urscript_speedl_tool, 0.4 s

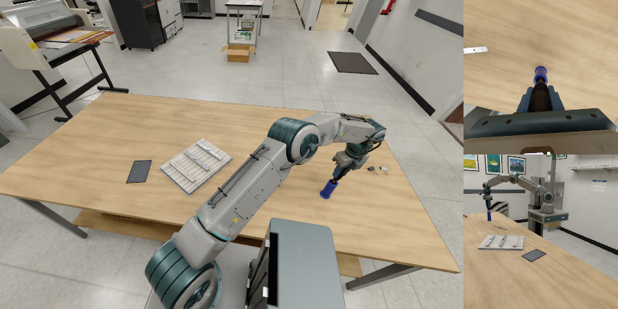R 448 618 473, -1 100 0, 97 1 23, 30. Base. Head -80 47. Camera 785, 0 73 68, 100 0 0

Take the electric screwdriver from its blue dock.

speedl(in_tool([0.002, -0.003, -0.153, 0.00, 0.00, 0.00]), a=5)
rq_move(210)
set_base([0.000, 0.000, 0.000])
set_head([0.00, 0.00])
